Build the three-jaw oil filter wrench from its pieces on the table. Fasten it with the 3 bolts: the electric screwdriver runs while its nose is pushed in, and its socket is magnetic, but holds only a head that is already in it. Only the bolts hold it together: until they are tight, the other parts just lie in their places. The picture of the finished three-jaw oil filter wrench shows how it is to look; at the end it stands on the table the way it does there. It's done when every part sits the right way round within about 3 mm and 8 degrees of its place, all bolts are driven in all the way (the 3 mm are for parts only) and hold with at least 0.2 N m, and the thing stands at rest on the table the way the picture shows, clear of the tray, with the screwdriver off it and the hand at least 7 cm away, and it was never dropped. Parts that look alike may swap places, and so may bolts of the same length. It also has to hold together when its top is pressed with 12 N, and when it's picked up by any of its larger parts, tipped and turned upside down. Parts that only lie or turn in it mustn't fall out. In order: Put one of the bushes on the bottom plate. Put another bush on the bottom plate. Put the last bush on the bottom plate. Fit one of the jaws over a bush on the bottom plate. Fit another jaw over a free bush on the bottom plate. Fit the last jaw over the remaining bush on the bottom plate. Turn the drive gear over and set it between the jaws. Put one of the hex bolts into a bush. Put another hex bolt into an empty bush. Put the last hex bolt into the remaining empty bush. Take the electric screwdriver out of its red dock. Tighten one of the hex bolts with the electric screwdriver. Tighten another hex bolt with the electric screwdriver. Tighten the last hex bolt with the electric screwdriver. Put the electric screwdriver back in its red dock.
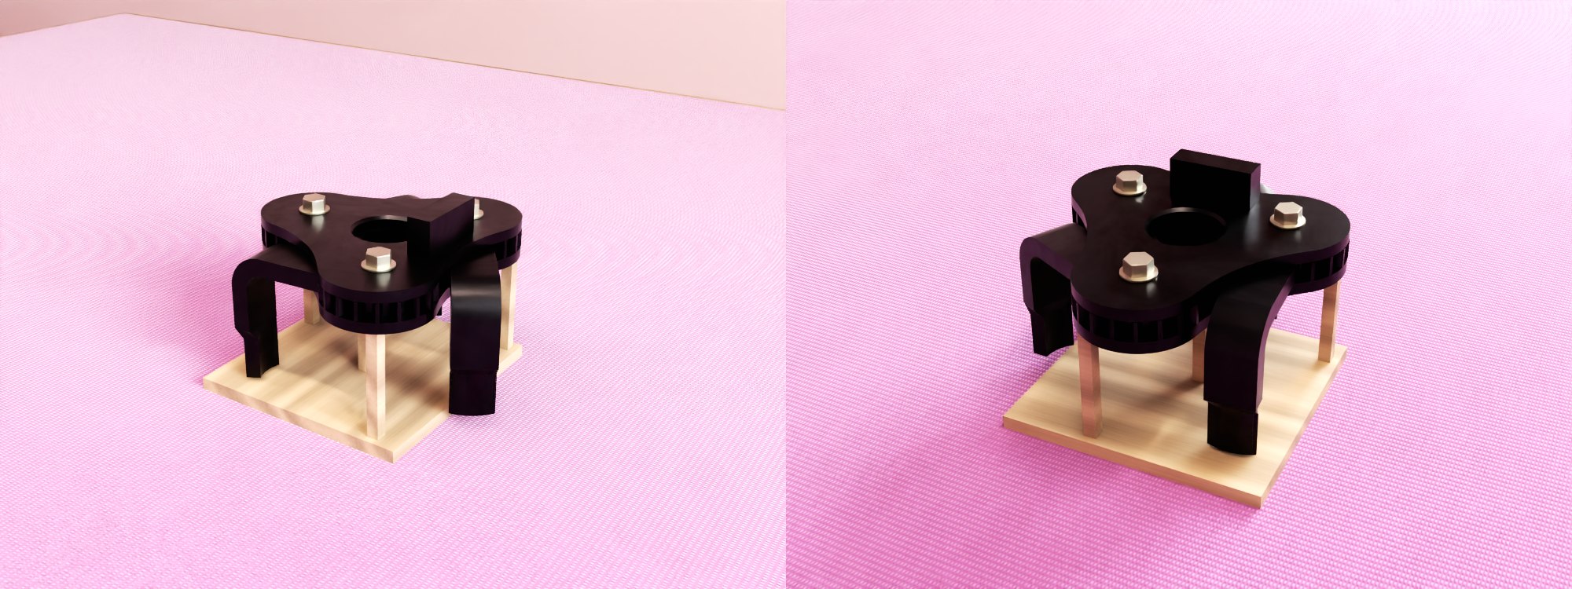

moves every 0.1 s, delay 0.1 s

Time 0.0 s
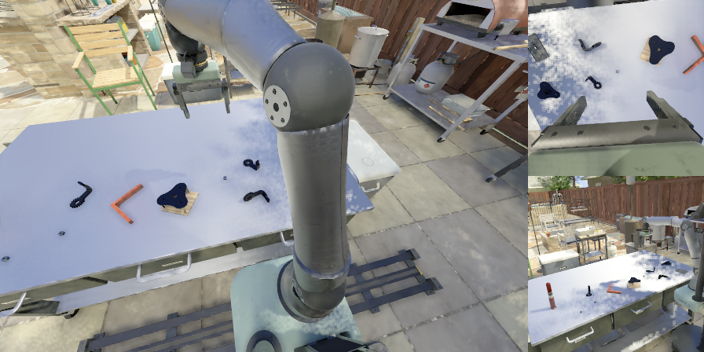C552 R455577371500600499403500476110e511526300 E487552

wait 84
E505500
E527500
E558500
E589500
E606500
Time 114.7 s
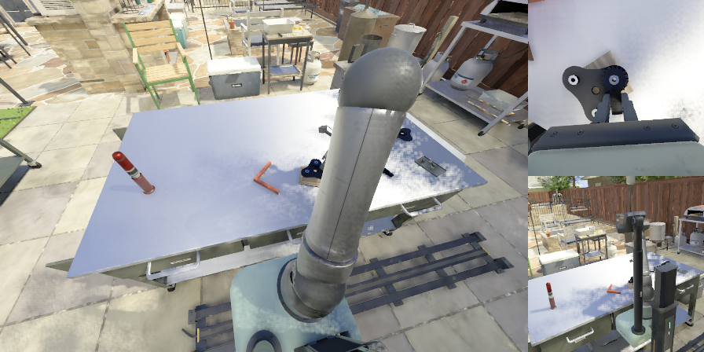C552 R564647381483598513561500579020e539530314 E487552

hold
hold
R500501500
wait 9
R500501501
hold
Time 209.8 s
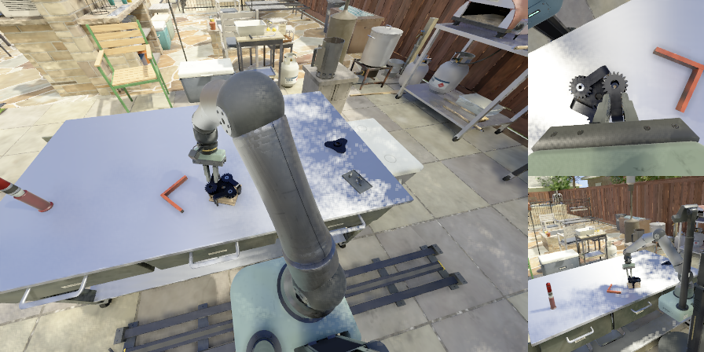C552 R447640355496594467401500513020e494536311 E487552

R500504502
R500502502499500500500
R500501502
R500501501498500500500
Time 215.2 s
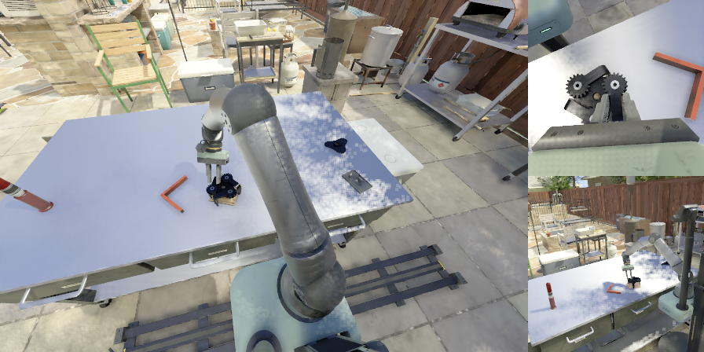C552 R447644356493584446401501513025e492545323 E487552

R500490499
R500493500
R500496500
hold
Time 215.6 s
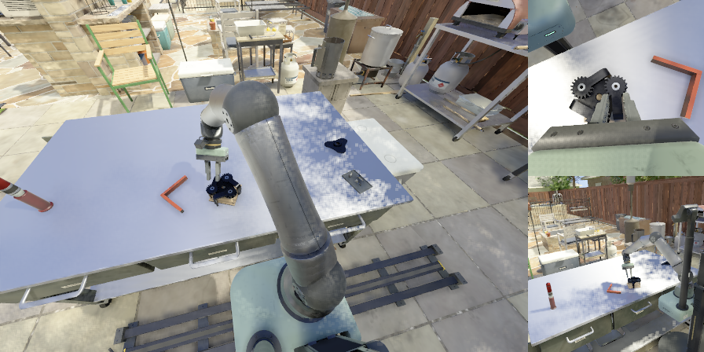C552 R447640356493584446401501513025e493544322 E487552

hold
R500500500
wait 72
R500502500
R500504500
R499507501
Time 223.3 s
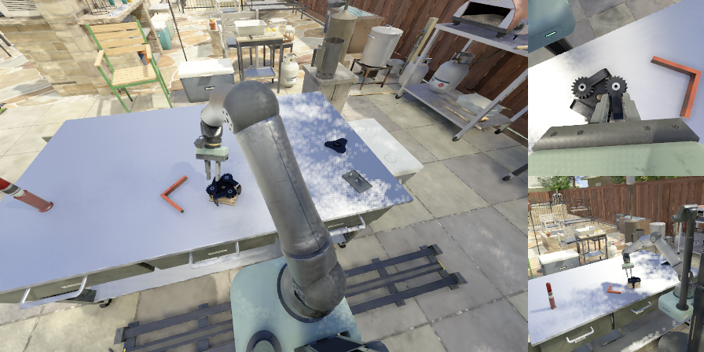C552 R447640356493584446401501513025e493544322 E487552

R499509501
R500510500
R500509499
R500507500
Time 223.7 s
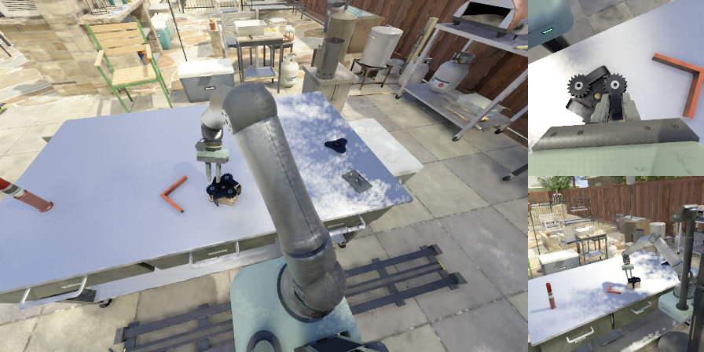C552 R447644356493584446401501513025e492546324 E487552

R500504500
hold
hold
R500500500500500500485
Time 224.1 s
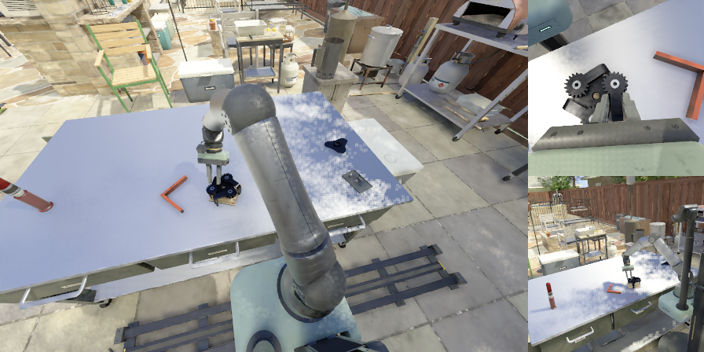C552 R447646356493584446401501513025e492546324 E487552

hold
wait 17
R501501500
hold
hold
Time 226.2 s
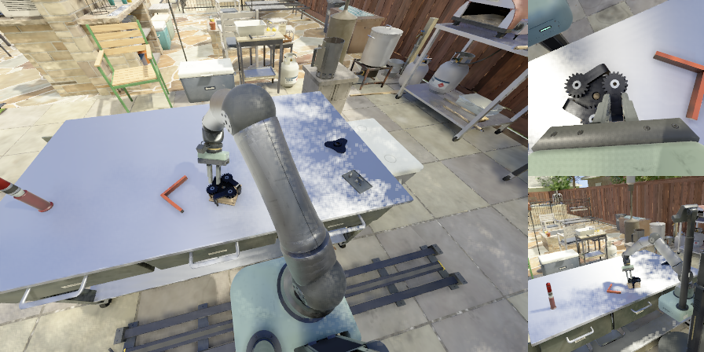C552 R447646356493584446401501513020e492546324 E487552

hold
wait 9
R501501500500500500515
R501501500500500500505
hold
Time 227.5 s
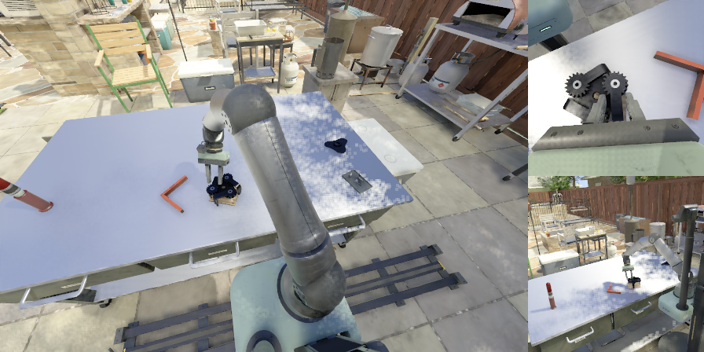C552 R448646356493584446401501513031e492546324 E487552

hold
hold
R500498500
R500497500
R500494500
